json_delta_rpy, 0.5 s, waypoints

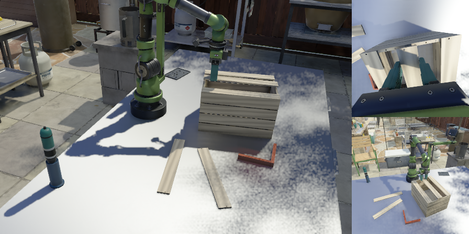R 288 45 214, 0 0 -100, -19 98 0, 42. Camera 542 -1176 745, -28 81 -51, 94 34 3

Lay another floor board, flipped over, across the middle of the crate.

{"arm": {"position": {"x": -0.8, "y": 0.9, "z": -9.2}, "rotation": {"roll": 0.0, "pitch": -0.1, "yaw": 0.0}, "grip": 0.34}}
